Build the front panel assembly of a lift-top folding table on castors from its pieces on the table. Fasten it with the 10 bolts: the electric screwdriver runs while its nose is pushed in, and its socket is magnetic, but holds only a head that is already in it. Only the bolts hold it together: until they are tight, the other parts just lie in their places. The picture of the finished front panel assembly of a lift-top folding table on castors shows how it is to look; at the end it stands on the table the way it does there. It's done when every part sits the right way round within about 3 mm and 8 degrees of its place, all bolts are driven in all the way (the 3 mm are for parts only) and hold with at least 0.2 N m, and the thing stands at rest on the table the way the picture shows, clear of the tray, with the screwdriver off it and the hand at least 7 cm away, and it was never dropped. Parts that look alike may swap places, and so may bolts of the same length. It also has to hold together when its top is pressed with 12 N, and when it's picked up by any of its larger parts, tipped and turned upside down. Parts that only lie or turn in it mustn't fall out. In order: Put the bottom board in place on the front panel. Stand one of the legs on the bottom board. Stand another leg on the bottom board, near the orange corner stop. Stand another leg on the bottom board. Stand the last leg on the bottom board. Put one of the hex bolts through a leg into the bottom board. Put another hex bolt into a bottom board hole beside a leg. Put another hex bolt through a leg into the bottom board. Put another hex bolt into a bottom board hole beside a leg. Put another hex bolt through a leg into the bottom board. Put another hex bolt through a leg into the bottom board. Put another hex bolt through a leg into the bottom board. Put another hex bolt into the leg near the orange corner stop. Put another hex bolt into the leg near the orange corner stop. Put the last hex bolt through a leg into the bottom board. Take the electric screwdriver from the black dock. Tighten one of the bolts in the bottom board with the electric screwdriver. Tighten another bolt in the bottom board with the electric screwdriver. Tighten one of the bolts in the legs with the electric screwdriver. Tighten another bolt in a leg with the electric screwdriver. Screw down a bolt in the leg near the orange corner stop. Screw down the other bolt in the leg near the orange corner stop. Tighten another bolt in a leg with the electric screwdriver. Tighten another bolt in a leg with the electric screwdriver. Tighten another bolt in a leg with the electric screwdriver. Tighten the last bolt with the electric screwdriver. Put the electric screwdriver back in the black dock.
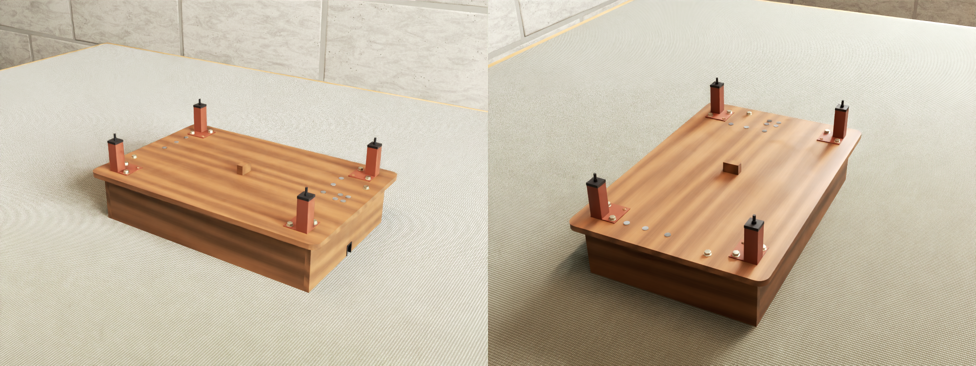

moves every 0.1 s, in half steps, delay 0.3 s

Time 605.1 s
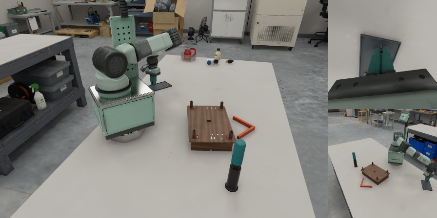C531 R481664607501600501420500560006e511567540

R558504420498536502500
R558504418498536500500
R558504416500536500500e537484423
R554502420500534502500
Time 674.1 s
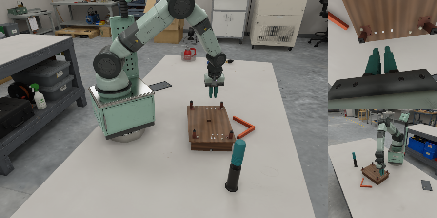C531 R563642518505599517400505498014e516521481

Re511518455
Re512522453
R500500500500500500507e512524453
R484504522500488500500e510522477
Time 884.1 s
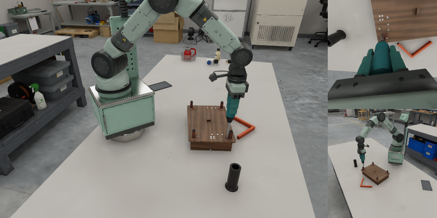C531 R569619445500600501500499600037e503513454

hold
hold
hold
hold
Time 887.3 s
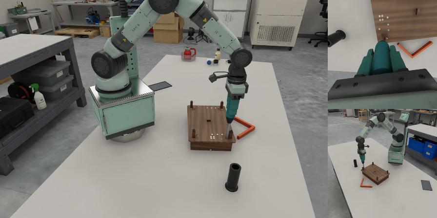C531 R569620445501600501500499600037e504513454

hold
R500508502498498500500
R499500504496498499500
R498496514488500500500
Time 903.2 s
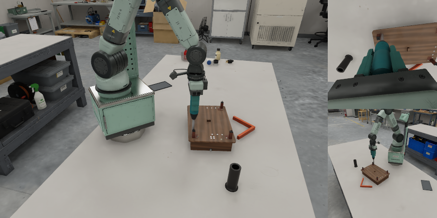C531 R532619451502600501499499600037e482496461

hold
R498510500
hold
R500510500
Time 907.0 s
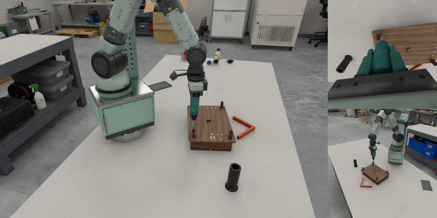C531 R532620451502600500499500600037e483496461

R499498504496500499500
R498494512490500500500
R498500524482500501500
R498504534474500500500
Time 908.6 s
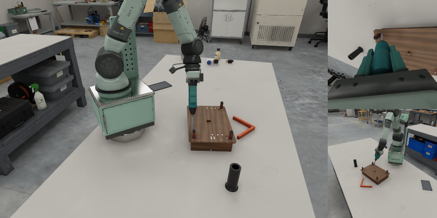C531 R531620466501592461500539592037e487497486

hold
hold
hold
hold
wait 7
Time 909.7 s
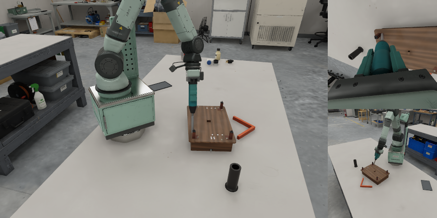C531 R531619466501592461499539592037e486496485

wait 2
R501486494504500499500
R500470488510500500500
R501452480516498501500
R505442470522500502500
R509442459526500500500
R514452452528500501500
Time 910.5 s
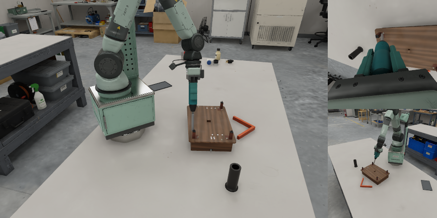C531 R531613463502595468499532595037e480493480

R518474450526500500500
R518498454522500500500
R514508466516500499500
R510508477510502500500
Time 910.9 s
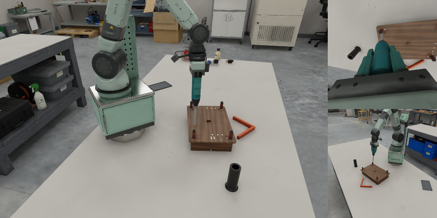C531 R534603453501599489499511599037e474491471

R506504487506502499500
R501502492
R501500496
hold
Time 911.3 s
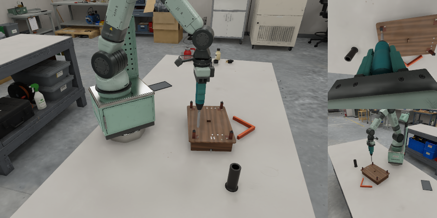C531 R536605447502600498500502600037e477493465

hold
R500498500502500500500
hold
hold
hold
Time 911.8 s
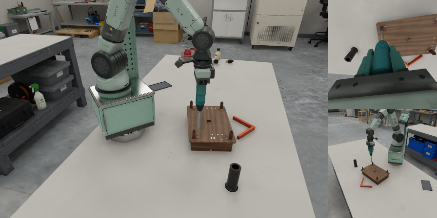C531 R536606447502600499500501600037e477493465

hold
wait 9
R510498500499500506500
R526498500498500514500
R538500502498500522500
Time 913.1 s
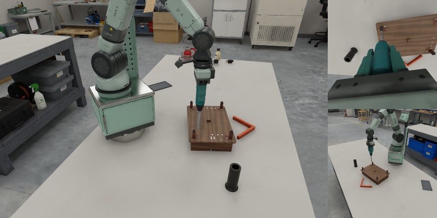C531 R536606447502600499500501600037e477493465

R544502501498500526500
R547504499498500526500
R549506500500500526500
R544512501500500526500
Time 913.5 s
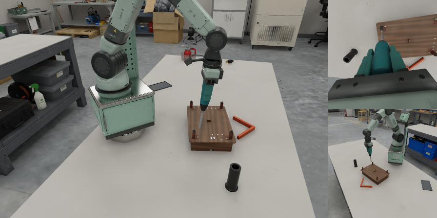C531 R544606447486599498500502600037e489499463

R534520502498500524500
R518530501497500516500
R496540497499500506500
R488538498
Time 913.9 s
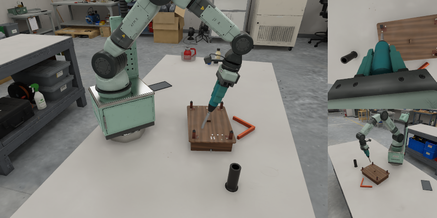C531 R553608447469595498500502600037e501508462

R488526500
R494514499
R498506500
hold
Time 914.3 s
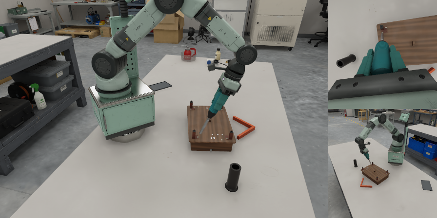C531 R552616447464593497500503600037e508514461

R498500500
hold
R500498500
hold
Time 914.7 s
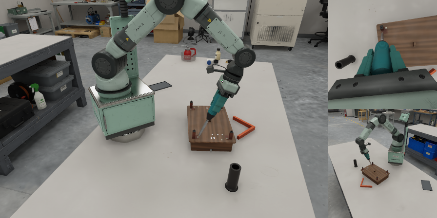C531 R551618447464593497500503600037e508515461

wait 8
R498500500
R496504499502498500500
R496506499
R498506500
R498504500
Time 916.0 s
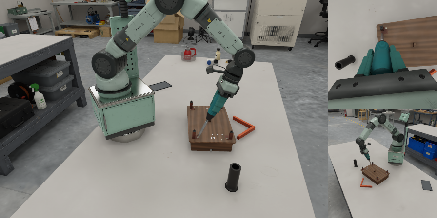C531 R551618447464593497499502600037e508515461

R498502500
R498502500
hold
R498502502496510499500
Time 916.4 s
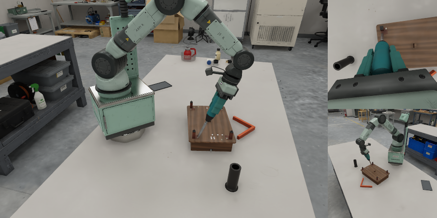C531 R551620447464593498499502600037e508515460

R498502502490526500500
R498502500486538500500
R498502500484546499500
R498502500482550499500
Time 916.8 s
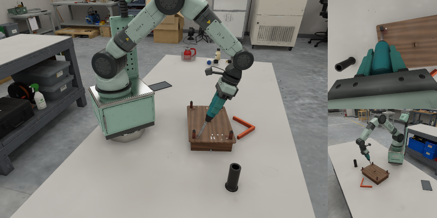C531 R550620447464593497508506599037e509515462

R500498500480550499500
R500500500480550499500
R500500500480552499500
R500500498480552499500
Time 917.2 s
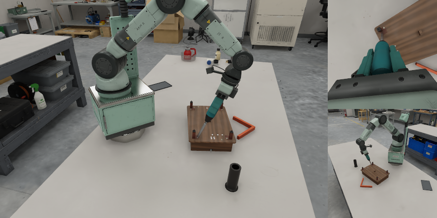C531 R550620447464593498538517591037e509515464

R500500500482548499500
R500500500486538500500
R500500500490526500500
R500498500494514499500
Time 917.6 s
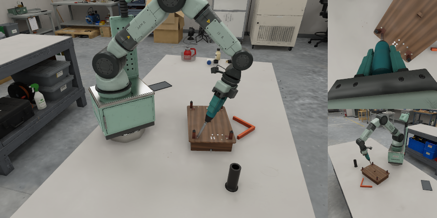C531 R550620447464593498573530561037e510516468

hold
R500500500500500500500
hold
hold
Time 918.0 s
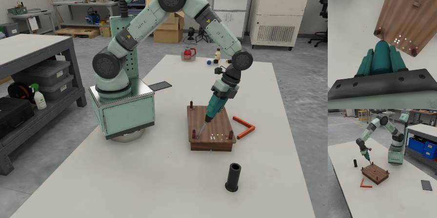C531 R550620447464593498580533550037e511516470

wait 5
R496498501502492498500
R488496500508478491500
R482494499512466488500
R480494499514460486500
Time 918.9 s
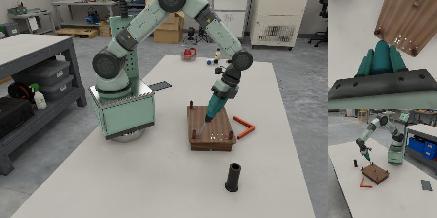C531 R550620447464593498580533551037e510515469

R478494500515454484500
R478494500513452484500
R478494500511454484500
R478496498509454483500
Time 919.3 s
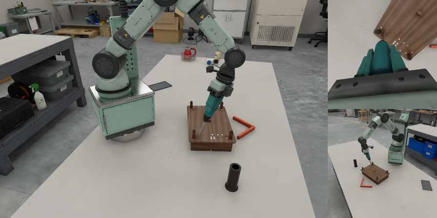C531 R547619447472596498568522570037e505510467

R478496498508456485500
R478496498507456485500
R478498498505458485500
R482498499502464488500
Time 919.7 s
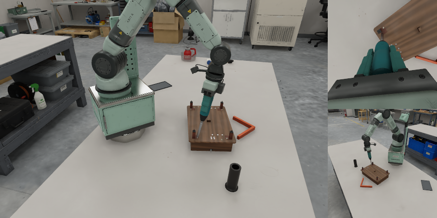C531 R541618447487599498536506593037e493501463

R486498500501472492500
R490498500501480494500
R494498501501488496500
hold
